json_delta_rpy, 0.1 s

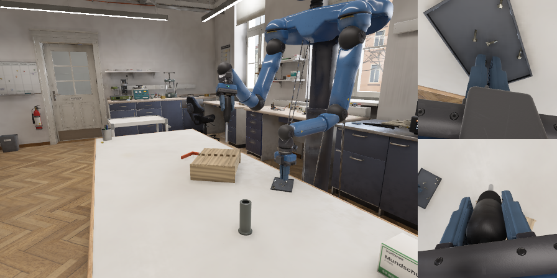R 594 -117 374, 35 44 -83, 89 -43 14, 38. L 424 102 38, -1 0 -100, -14 -99 0, 7. Base. Camera 1428 722 501, -63 -74 -23, -76 65 -2

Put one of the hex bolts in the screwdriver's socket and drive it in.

{"right": {"position": {"x": -16.7, "y": 4.3, "z": -12.2}, "rotation": {"roll": 0.6, "pitch": -1.5, "yaw": 3.3}, "grip": 0.30}, "left": {"grip": 0.09}}
